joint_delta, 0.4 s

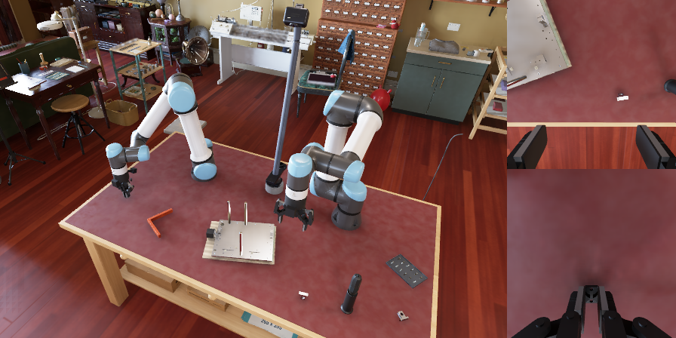R joints -53 10 131 141 90 -50, 420 -680 35, 0 0 -100, 6 100 0, 12. L joints 4 -6 101 95 90 4, 498 259 313, 2 0 -100, 0 100 0, 85. Camera 1371 488 1252, -72 -33 -61, -42 91 2

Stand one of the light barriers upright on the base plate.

R539437505439503583495
